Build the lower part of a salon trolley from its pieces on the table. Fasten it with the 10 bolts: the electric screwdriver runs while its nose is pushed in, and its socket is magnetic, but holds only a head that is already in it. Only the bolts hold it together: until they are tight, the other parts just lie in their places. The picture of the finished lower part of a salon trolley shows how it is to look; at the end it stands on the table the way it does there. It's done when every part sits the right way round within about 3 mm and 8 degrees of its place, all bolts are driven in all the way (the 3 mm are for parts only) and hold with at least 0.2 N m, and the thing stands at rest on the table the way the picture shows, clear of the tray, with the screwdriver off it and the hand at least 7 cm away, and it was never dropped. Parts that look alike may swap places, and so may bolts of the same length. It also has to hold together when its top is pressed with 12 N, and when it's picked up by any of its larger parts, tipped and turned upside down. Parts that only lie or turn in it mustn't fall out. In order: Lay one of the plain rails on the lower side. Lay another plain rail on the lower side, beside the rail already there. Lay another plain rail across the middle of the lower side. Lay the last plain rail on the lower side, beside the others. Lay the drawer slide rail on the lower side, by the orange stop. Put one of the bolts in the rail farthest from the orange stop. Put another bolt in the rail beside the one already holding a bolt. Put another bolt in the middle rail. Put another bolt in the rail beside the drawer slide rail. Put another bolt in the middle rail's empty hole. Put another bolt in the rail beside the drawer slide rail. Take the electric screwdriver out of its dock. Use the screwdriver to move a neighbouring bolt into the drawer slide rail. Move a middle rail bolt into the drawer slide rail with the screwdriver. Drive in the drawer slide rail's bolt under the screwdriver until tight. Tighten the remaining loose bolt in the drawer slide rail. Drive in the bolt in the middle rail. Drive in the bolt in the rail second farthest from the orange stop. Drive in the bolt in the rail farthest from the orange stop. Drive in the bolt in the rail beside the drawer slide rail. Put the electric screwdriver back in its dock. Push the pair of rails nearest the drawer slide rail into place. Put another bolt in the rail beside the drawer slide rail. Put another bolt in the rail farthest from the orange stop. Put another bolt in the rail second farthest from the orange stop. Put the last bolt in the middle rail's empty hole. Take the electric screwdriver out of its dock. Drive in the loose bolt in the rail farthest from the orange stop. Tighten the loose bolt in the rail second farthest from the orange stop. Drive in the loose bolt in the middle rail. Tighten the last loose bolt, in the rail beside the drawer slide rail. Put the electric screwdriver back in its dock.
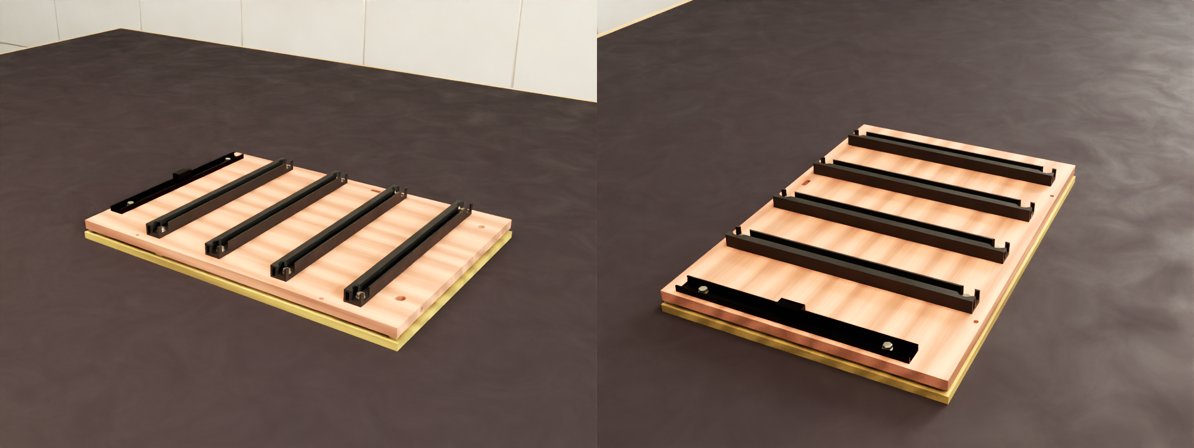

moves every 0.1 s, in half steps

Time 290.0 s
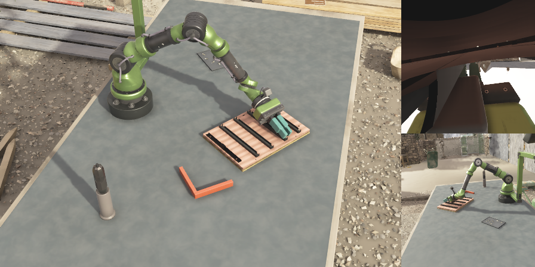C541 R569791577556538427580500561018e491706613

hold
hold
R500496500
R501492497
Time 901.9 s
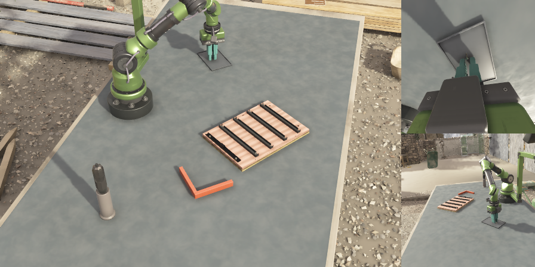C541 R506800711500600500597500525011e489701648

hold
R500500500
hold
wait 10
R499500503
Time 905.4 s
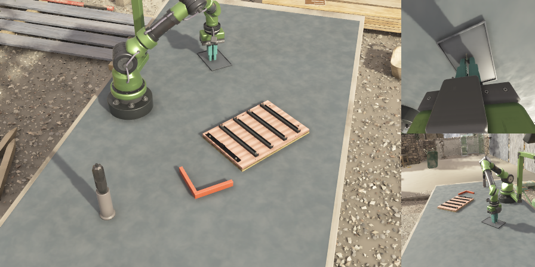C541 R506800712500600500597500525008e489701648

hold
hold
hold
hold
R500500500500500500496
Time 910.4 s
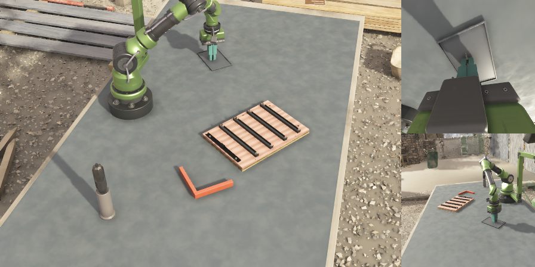C541 R506799711500600500597500525005e489701648

R501468496
R500454487497500499500
R496448468491500499500
R495448443484498496500
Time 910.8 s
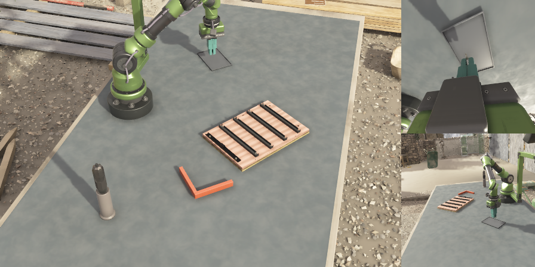C541 R505790707501600496597500525005e485695645

R492454419480498496500
R490458399475498495500
R489462388473496494500e447452464
R489462388473496494500
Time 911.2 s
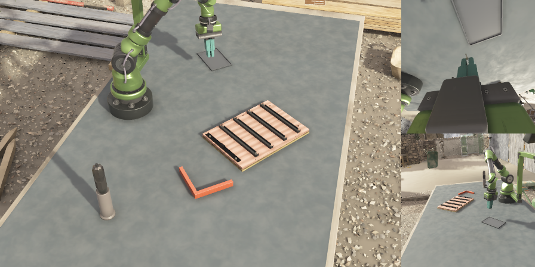C541 R503781685506598479596500527005e474685638

R491464390473498494500
R497468390469498493500
R507476387464496490500
R517482386461494489500
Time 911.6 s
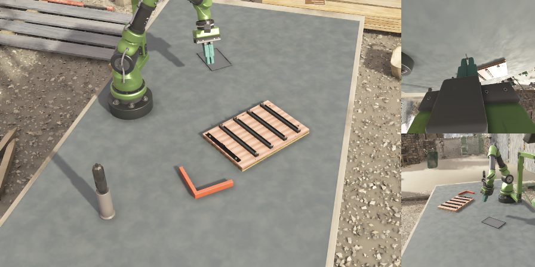C541 R504775662513590458596500530005e462677635

R528488387459494488500
R535492389455494484500
R537498390455494484500
R540504391458494486500
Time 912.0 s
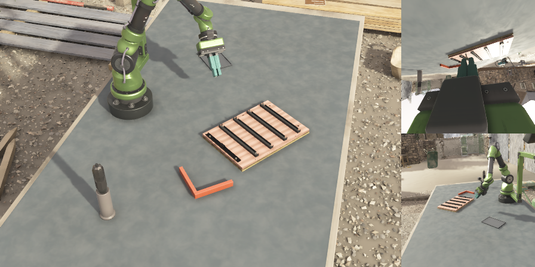C541 R511773638523571433594501533005e461677635

R542510393460496485500e542522495
R545516396464496486500
R548522399467494487500
R550526403467494487500
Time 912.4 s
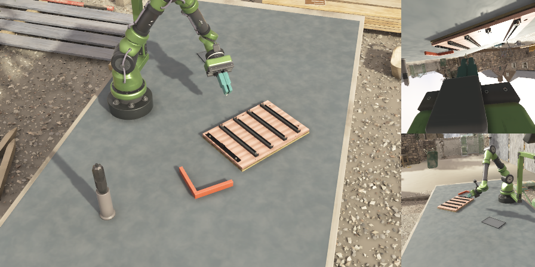C541 R521777617531549419593501536005e471682634

R544530413471496488500
R537534430476496491500
R525538452483496493500
R512540477
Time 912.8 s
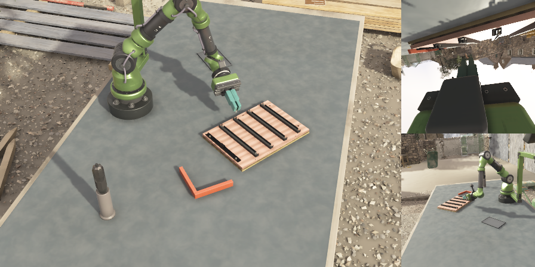C541 R527784603536534413592500538005e482691634

R505534494
R503522501
R500512500
hold
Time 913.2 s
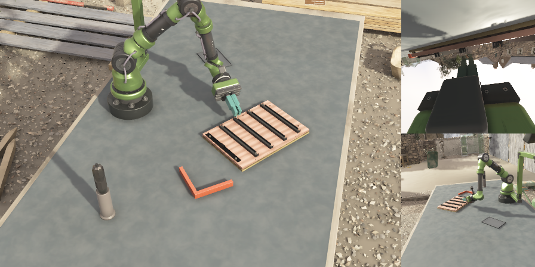C541 R528788603536534413592500538005e486695635

hold
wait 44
R500504500
R500508500e508508493
R500510500
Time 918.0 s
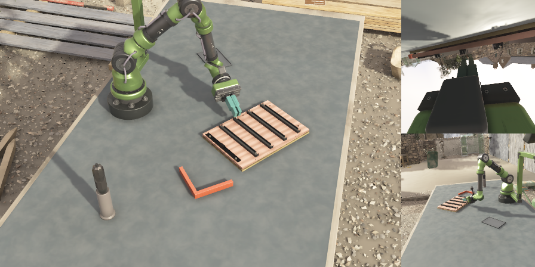C541 R528789603536534413592500538005e487696634

R500510500
R501508502
R499506503
R498504501
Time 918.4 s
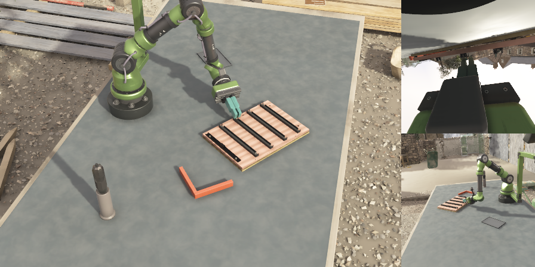C541 R528790603536534413592500539005e488698634

hold
R500502500
hold
hold
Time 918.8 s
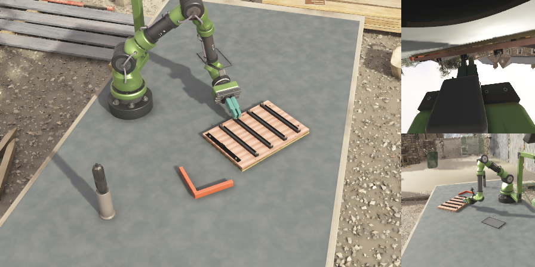C541 R527791603536534413592500539005e488698634

hold
hold
hold
hold
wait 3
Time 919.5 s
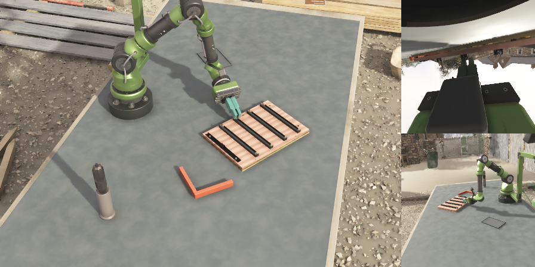C541 R527791603536534413592500539005e488698634

hold
hold
hold
hold
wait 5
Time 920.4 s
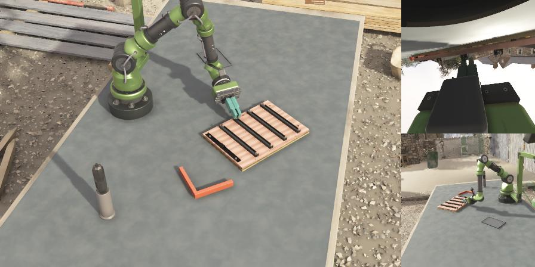C541 R527791603536534413592500539005e488698634

hold
hold
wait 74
R500500500500500500515
R500500500500500500506
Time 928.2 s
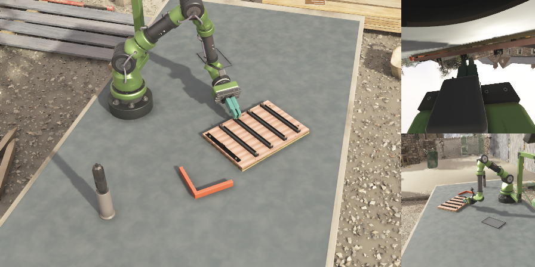C541 R527791603536534413592500539005e488698634

hold
hold
R500498500500500500494
R500494500500500500496
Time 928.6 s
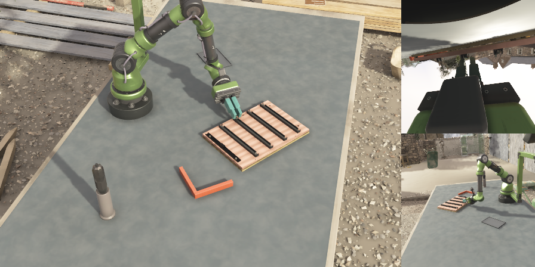C541 R527790603536534413592500539011e488698634

R498484501
R496466499500502500500
R492450494504504501538
R483436486512510505500
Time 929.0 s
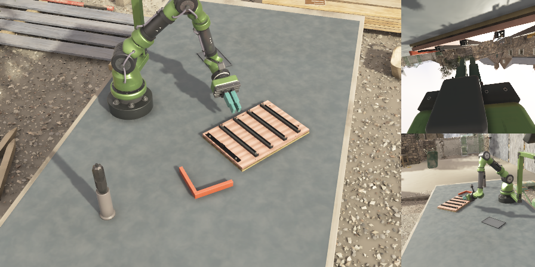C541 R526782603534536413593500537010e483692634

R471426475517518507500
R459420469523524507500
R449416463530528508500
R446414462531530507500
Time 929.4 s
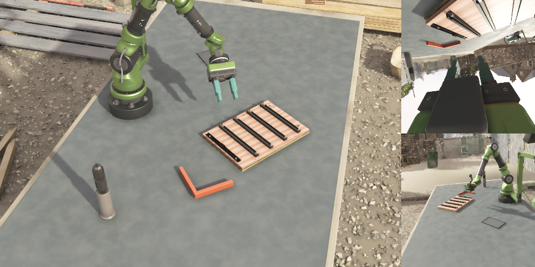C541 R517765596516554417598500519051e462677628

R449414463531530505500
R450414467530528503500
R448412468530530501500
R448414468532530501500
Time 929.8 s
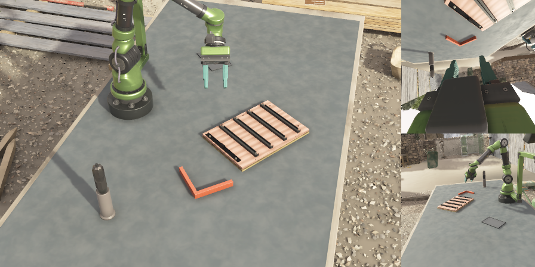C541 R506747589499572430600500498052e440670631

R448418468531530499500
R448418468530530497500
R448422466530530495500
R440436462531536492500
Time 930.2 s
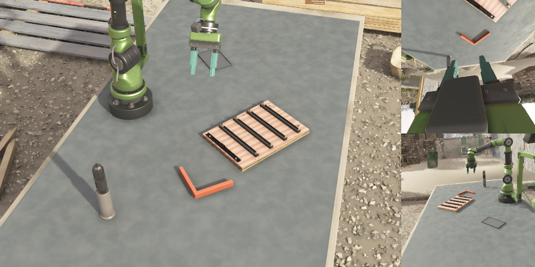C541 R495730582488586450597499476052e429669634

R433456458531544491500
R425478452530552489500
R420494450529560485500
R414502445528562481500
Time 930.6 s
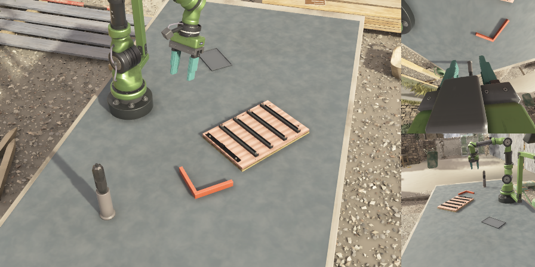C541 R479725572483596477580500440052e428669634

R413502441525564478500
R415502441522564476500
R420502437518560476500
R426502431512554479500
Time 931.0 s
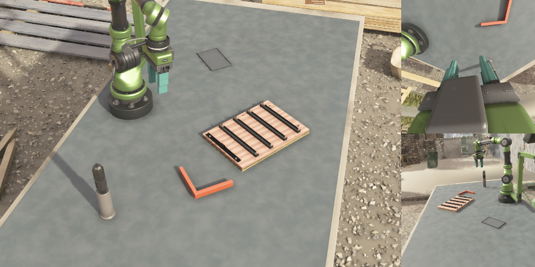C541 R462726558495600498545500411052e429669630

R434506422506546486500
R438512414502538493500
R439516412499534498500
R441518409500532500500
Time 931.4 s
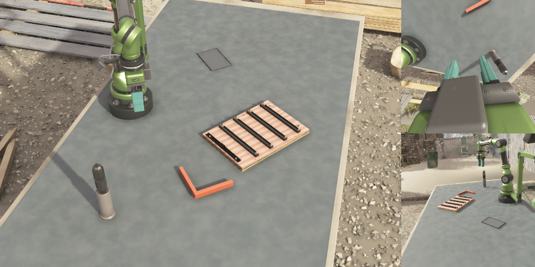C541 R449728540501600501518501402052e434671618

R443520409500532500500
R443520409498532501500
R441520409498532501500
R441520411498532501500
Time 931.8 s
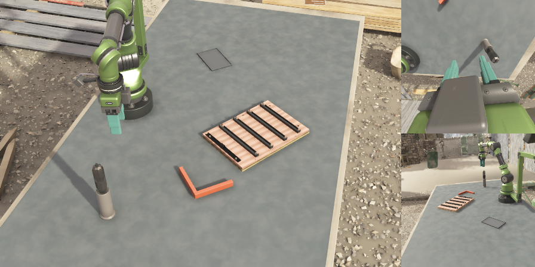C541 R437732521501600501494501400052e438677600

R444522413498532501500e512556409
R445520417498530501500e515566407
R454522426498524501500e507570414
R469528447498518501500
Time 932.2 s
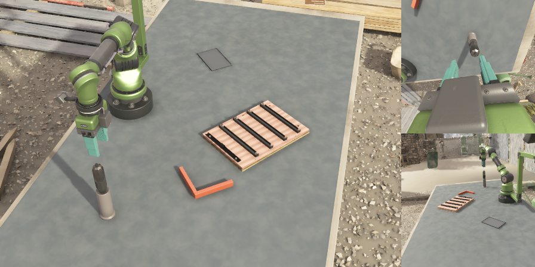C541 R426737504500600501474501403052e440691581

R484534467500512500500e504536465
R493528485
R500518494
R499508498
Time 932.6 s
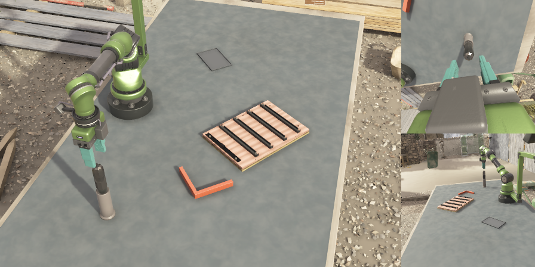C541 R424742501501600501471501404052e440696576

hold
hold
hold
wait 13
R500502500500494500500
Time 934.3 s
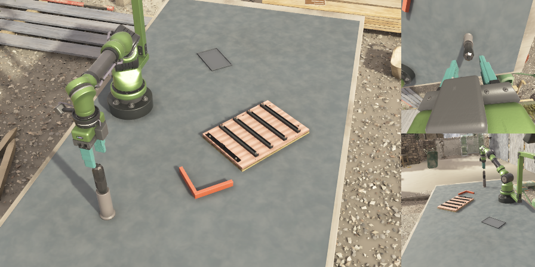C541 R424742501501600501471501404052e440696576

R500506500500484500500
R498516501500474500500
R496526499500464500500
R497538499500466500500
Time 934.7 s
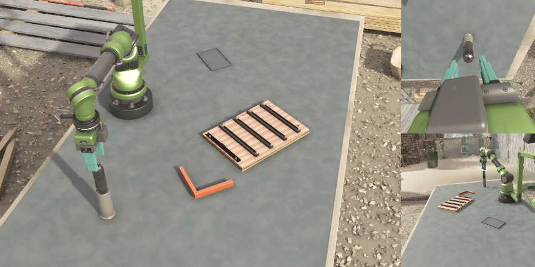C541 R424745501501600501488501401052e440695576

R497548499500474500500
R500558500498484501500
R500562500
R502556499500500500500
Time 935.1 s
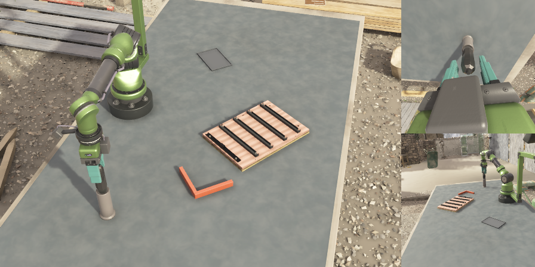C541 R424759501500600500501500400052e441695577

R502546499e512512492
R500532500
R500518500
hold
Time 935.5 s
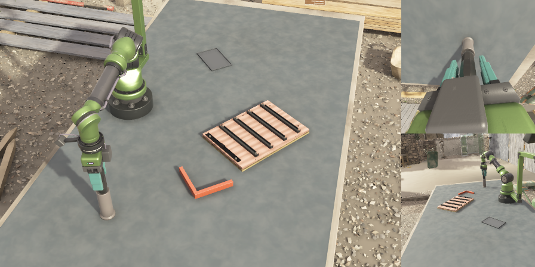C541 R424765501500600500501500400052e443697575

R500502500
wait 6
R500500500500500500460
R500500500500500500460
R500500500500500500460
hold
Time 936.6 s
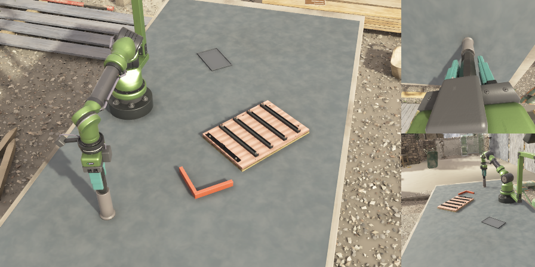C541 R424765501500600500501500400038e443697575

R500500500500500500463
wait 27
R500498500
R500492500
R500484500
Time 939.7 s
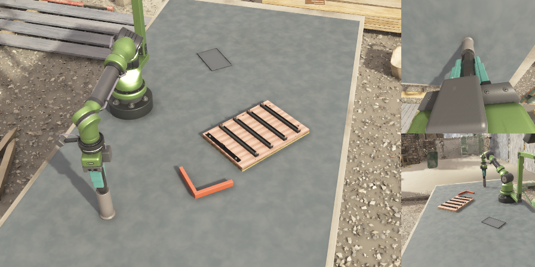C541 R424764501500600500501500400030e443697575

R500470500
R500456500500502500500
R500442500500508500500
R500432500500514500500
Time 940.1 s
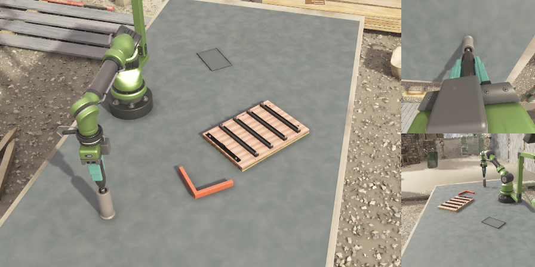C541 R424756501500600500499500400030e441696576

R500420500500522500500
R503412501500526500500e497502497
R506412505500528500500
R514420510500526500500
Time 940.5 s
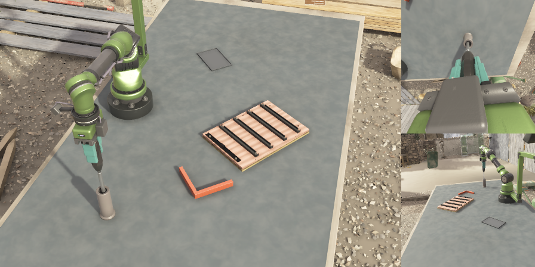C541 R425738501500600500481500402030e440696576

R527434527500520500500
R545450545499512498500
R563468562500506500500
R572480572
